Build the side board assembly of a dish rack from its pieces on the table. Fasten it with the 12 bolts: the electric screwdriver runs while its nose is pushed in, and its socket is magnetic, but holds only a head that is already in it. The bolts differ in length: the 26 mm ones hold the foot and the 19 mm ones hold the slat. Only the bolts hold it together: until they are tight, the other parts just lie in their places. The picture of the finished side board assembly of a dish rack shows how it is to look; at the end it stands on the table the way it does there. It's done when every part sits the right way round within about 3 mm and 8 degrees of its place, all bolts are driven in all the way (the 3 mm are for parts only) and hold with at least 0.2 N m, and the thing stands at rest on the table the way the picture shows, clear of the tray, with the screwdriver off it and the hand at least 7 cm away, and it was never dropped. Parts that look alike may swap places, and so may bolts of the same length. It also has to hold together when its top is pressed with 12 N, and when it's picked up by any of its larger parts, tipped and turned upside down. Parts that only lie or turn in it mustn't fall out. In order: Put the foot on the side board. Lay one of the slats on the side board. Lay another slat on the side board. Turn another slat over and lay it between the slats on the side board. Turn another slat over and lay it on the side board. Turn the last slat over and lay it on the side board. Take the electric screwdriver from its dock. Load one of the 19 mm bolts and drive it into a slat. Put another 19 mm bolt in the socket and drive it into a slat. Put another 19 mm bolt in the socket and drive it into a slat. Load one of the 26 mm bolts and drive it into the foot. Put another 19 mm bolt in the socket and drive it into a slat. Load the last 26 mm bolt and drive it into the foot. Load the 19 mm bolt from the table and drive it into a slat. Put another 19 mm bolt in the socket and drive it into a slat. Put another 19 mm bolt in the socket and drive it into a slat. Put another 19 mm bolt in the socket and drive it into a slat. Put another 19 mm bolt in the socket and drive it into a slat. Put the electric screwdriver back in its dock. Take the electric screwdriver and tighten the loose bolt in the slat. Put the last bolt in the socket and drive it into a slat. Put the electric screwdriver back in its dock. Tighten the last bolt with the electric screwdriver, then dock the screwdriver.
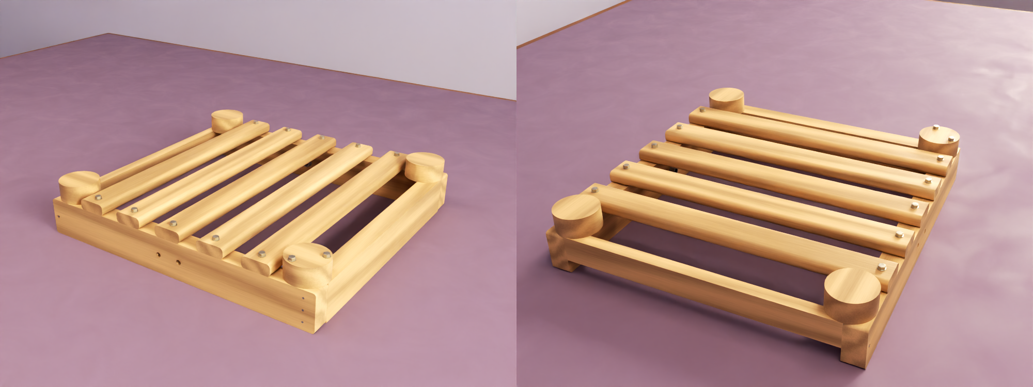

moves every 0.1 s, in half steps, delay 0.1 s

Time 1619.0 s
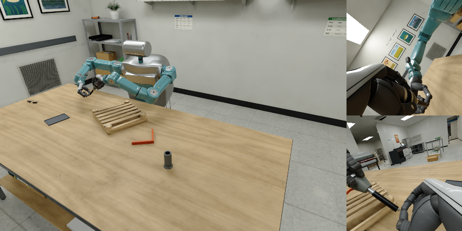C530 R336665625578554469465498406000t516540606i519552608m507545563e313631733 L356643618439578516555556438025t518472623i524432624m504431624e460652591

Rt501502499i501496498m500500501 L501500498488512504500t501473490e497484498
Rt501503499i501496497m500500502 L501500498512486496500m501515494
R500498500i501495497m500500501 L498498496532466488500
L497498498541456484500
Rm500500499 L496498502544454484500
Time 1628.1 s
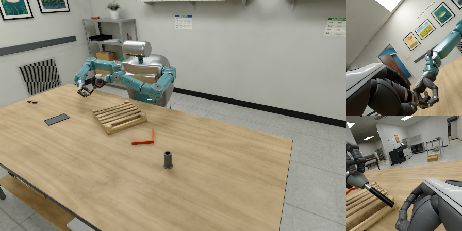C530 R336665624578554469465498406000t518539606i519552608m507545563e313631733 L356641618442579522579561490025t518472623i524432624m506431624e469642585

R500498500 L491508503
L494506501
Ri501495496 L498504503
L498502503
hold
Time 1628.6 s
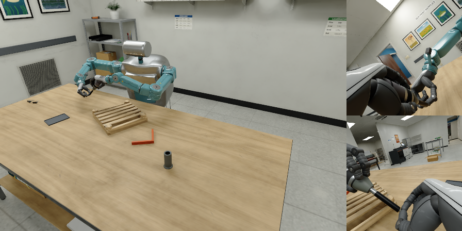C530 R336665624578554469465498406000t518539606i519552608m507545563e313631733 L354643618442579522579561490025t518472623i524432624m506431624e467643586

hold
hold
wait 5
L502500501492510502500
L500500500476528508500t502472489
L500502500462542514500
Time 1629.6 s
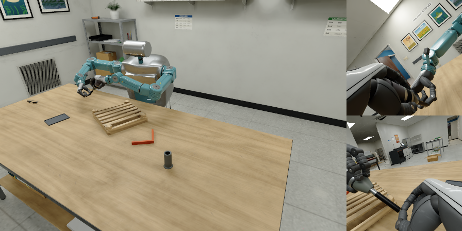C530 R336665624578554469465498406000t518539606i519552608m507545563e313631733 L354644619442579521577561483025t518472623i524432624m506431624e467643586

L501500503457546515500
L501502503456548516500
L501500503456550516500
L502502501462540514500e473492511
Ri501496498 L503500499480520506500i498516495
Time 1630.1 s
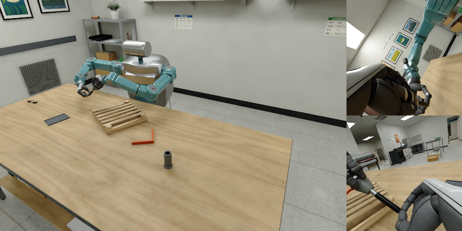C530 R336665624578554469465498406000t518539607i520550606m507545563e313631733 L354644619439577516550554433025t518472623i524433624m506431624e460647589

Rt501505497 L503500499501498498500e509484494
L499498497524474489500
L499498497539458485500
R502502501t500505498 L498496499544452484500
L497498501543454485500
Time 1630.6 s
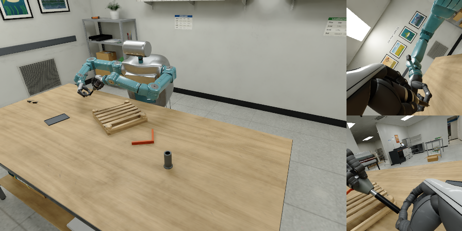C530 R336665624578554469465498406000t518540606i520550607m507545563e313631733 L354644618441579517564559450025t519472623i525433624m506431624e463642587

L499498502540458486500e528440487
R500498500 L501498503538462486500i497515495
L501498506538460486500
R501500498 L501498506540458486500
L500500500542454487500
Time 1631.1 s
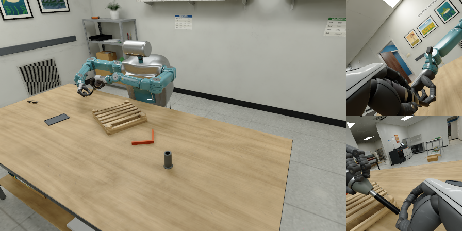C530 R336665625578554469465498406000t517541606i520551607m507545563e313631733 L354644619443579523581558500025t519472623i525433624m506431624e469631584

Rt501504498 L499500497545452486500
R502500501 L498498496546452485500
L498496496544452484500
L498496496531464489500
L497496498
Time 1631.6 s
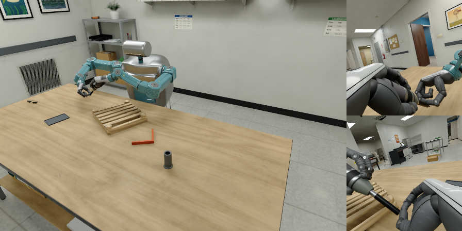C530 R336665624578554469465498406000t517541606i520551607m507545563e313631733 L354644619443576530577536553025t519473623i525433624m506431624e464640586

Rt501503499i500497499m500500501 L497498501491510503500t502471489
Rm500500502 L499498502471532512500
L502498501460544517500
L502500501457548518500
Rm500499501 L502500501456548516500e523458491
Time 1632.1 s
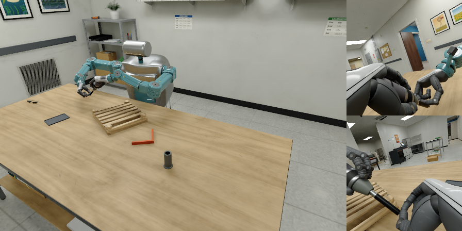C530 R336665624578554469465498406000t517541606i519551607m507545565e313631733 L354644619443578527582550528025t518473623i525433624m506432624e466639586

L502500501456548516500
Rt501504498 L502496497470534514500
R500500500i501496498m500501499 L503492495488514507500
Rm500501498 L505490496
Rt501505498 L508488498
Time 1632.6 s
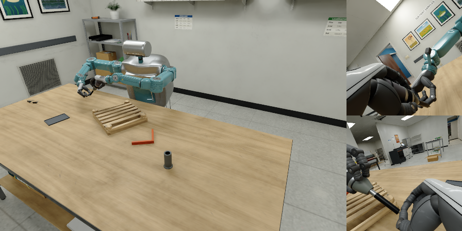C530 R336665624578554469465498406000t517541606i520551607m507545565e313631733 L355643618443579523579560490025t519473623i525433624m506432624e470630584

L512486496
Rm500500499 L515484495
Rt501505497 L514482493
L513478492
L509482494e508486498
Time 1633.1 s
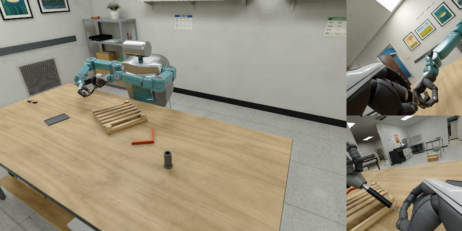C530 R336665624578554469465498406000t517541607i520551608m507545563e313631733 L358640617442579523579561491025t519473623i525433624m506432624e473628583

hold
hold
hold
L500498500
hold
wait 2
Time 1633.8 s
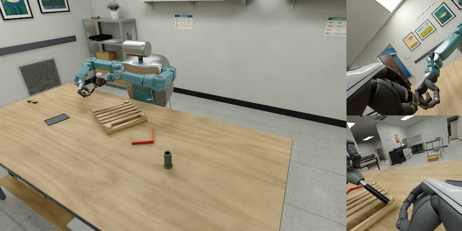C530 R336665624578554469465498406000t517541607i520551608m507545563e313631733 L359638616442579523579561491025t519473623i525433624m506432624e474626583

hold
L503496499
R497498501 L507492497
R496498502 L509490497
R495496504 L509488497
R492496505 L509488497
R493498503 L509488497
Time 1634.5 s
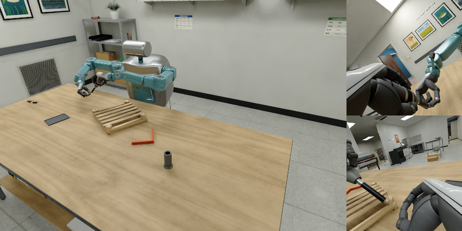C530 R335665625578554469465498406000t517541607i520551608m507545563e313631734 L360637616442579523579561491025t519473623i525433624m506432624e475626583

R493498503 L508488498
R493498503 L507490500
R493498503 L504492501
R493498503 L503496499
R493496503
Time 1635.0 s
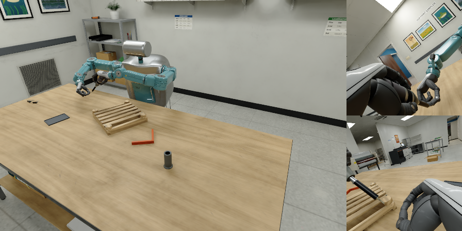C530 R334664626578554469465498406000t517541607i520551608m507545563e313631734 L362634615443579523579561491025t519473623i525433624m506432624e477625583

R492496505
R492498505
R493498503
R494498501
R494498501
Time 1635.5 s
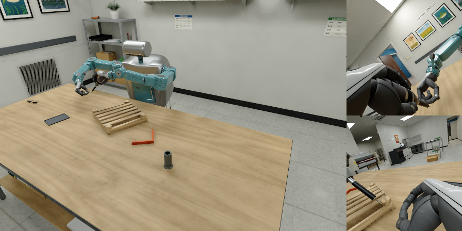C530 R332663626578554469465498406000t517541607i520551608m507545563e314631735 L362634615442579523579561491025t519473623i525433624m506432624e477625583

L500498500
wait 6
Lm500514494
hold
hold
Lt502471488
hold
hold
hold
hold
hold
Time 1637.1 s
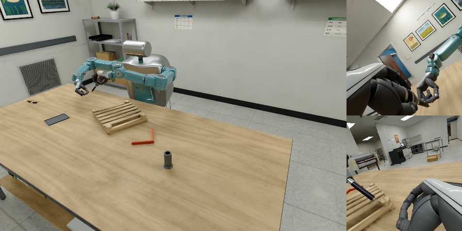C530 R331663627578554469465498406000t517541607i520551608m507545563e314631735 L362634615442579523579561491025t519472623i525433624m506432624e477625583

hold
hold
hold
hold
hold
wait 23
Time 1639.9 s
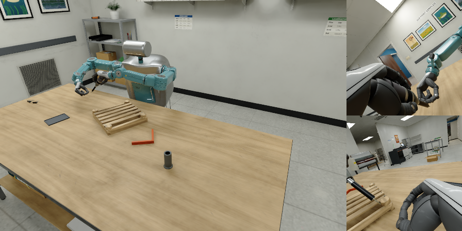C530 R331663627578554469465498406000t517541607i520551608m507545563e314631735 L362634615442579523579561491025t519472623i525433624m506432624e477625583

hold
hold
hold
hold
hold
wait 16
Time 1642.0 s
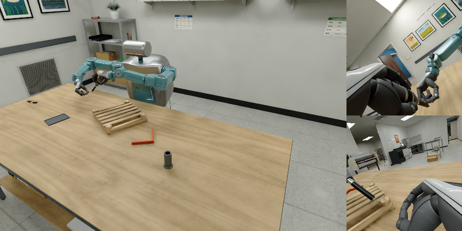C530 R331663627578554469465498406000t517541607i520551608m507545563e314631735 L362634615442579523579561491025t519472623i525433624m506432624e477625583

R501496498499500504500 L504498501497502501500
R499486494498500511500 L509498501494504498500
R498474489495500518500 L519494500492508495500
R495460482491500528500 L531492501487512491500
R495446475491498539500 L544492502482518488500
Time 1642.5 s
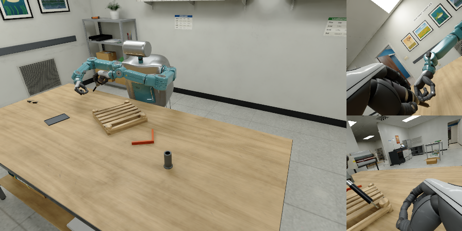C530 R330660625574559468465494407000t517541607i520551608m507545563e313631734 L364634615444580521580559486025t519472623i525433624m506432624e478625582

R493434467489498550500 L555492507478524483500t501471489e517484499
R494428462488496554500 L562492507473530480500
R494426462488496554500 L570490510469534478500
R494428462488496554500 L577492507470538473500
R493430460490496556500 L580498505471538471500
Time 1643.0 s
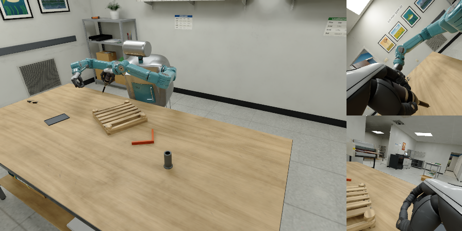C530 R328644617543582463476471407000t517541607i520551608m507545563e310630727 L379633616461591513580540456025t519473623i525433624m506432624e482621582

R494438458491496554500 L581502508474540471500e507472504
R495446461493496548500 L580508509475540469500
R495456468496496538500 L574514508479538470500m500513495
R495468478497498527500e495490461 L565518507483534472500
R497482486499498516500 L554522505485528476500
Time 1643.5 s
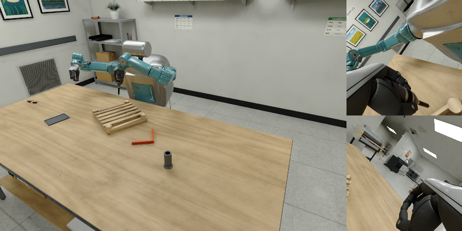C530 R324629606506591458495459409000t517541607i520551608m507545563e305631710 L401635618488599499565507424025t519473623i525433624m506432624e484616583

L543524507489522481500
R499502497499500502500 L531528504493516486500
L519524500495510490500
L511520502
L503516502499502497500
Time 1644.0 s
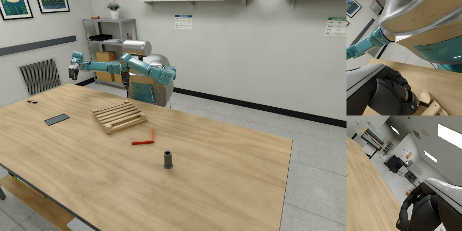C530 R324627604499590457499457410000t517541607i520551608m507545563e305629707 L412642618502600490549491414025t519473623i525433624m506432624e484616583

L500510500
L500502500
hold
hold
hold
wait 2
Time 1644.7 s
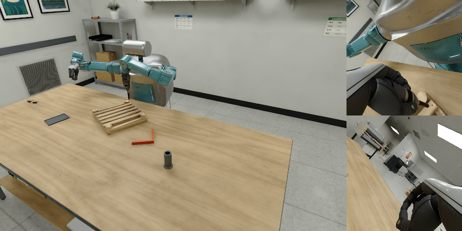C530 R324627604499590457499457410000t517541607i520551608m507545563e305629707 L413644619504599490548490413025t519473623i525433624m506432624e484617583

hold
hold
hold
hold
hold
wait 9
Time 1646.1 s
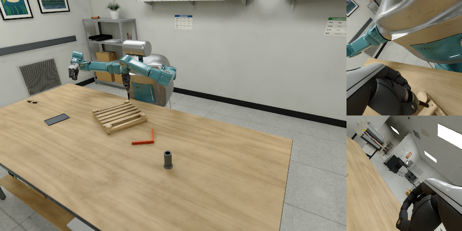C530 R324627604499590457499457410000t517541607i520551608m507545563e305629707 L413644619504599490549490413025t519473623i525433624m506432624e484617583

hold
Lt500471488
hold
hold
hold
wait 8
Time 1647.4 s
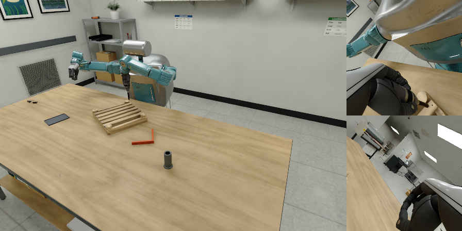C530 R324627604499590457499457410000t517541607i520551608m507545563e305629707 L413644619504599490549490413025t518473623i525433624m506431624e484617583

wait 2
L503502502
L508508505
L508512505
L503510502
L500506500t501471488
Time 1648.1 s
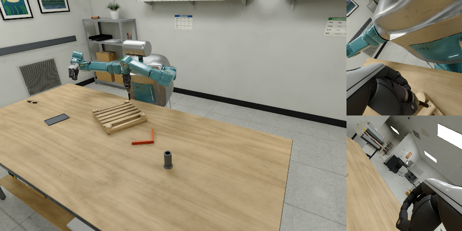C530 R324627604499590457499457410000t517541607i520551608m507545563e305629707 L414646619503599490549490413025t518473623i525433624m506431624e485618583

L499504502
L499504502
L499504502
L499502502i497515494
L499502502
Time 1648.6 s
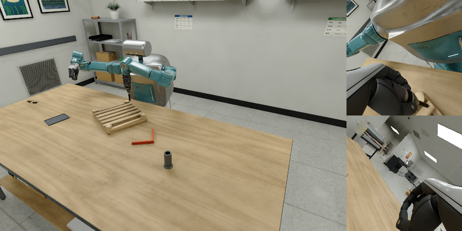C530 R324627604499590457499457410000t517541607i520551608m507545563e305629707 L414648619504599490549490413025t519472623i525433624m506431624e485619582

hold
hold
hold
hold
hold
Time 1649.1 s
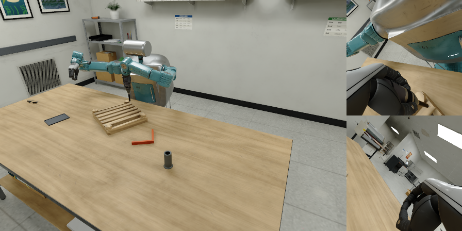C530 R324627604499590457499457410000t517541607i520551608m507545563e305629707 L414648620504599490549490413025t519472623i524433624m506431624e485619582

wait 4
L500496500500496500500
L500492500500494500500
hold
hold
L500500500e503494499
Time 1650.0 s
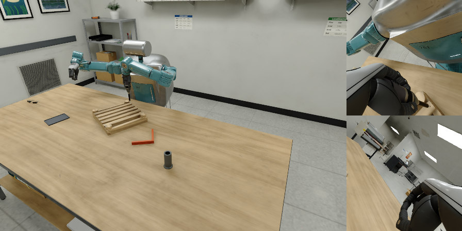C530 R324627604499590457499457410000t517541607i520551608m507545563e305629707 L414647620504599490551490414025t519472623i524433624m506431624e486619582

L500502500
L497502501
L499500502i497515495
L499502502
hold
